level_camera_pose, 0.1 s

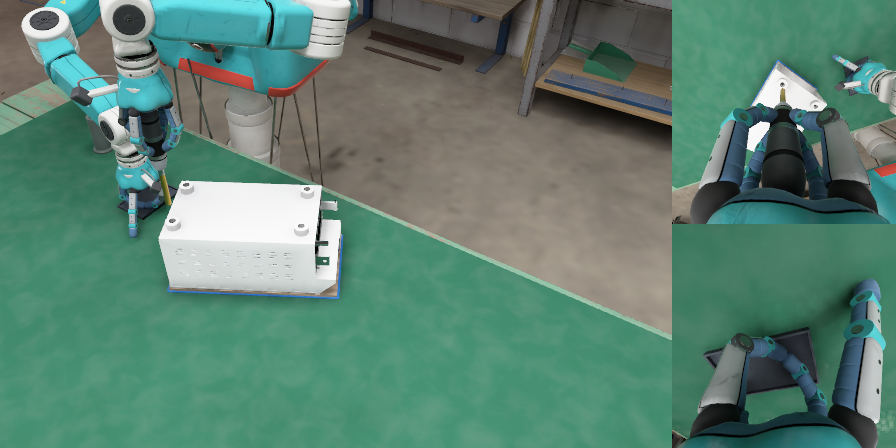R -409 845 1018, 0 100 1, -100 0 7, 0, tips 0 -5 110, 87 0 116, 0 5 111, -93 0 111. L -286 541 813, -2 100 0, -97 -2 25, 22, tips 0 17 123, 18 0 122, 0 -18 122, -17 0 122. Base. Camera 848, 0 66 75, 100 0 0
R398711504500600501400500507000t500500500i500500500m500500500r500500500 L428635453498600500403498525022t500500500i500500500m500500500r500500500 B500500500

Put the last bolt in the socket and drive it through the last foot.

R398712505500600500400500507000t500504497i494500504m500492495r508500506 L428635453498600500403498525007t501473482i463504471m505534475r533504476
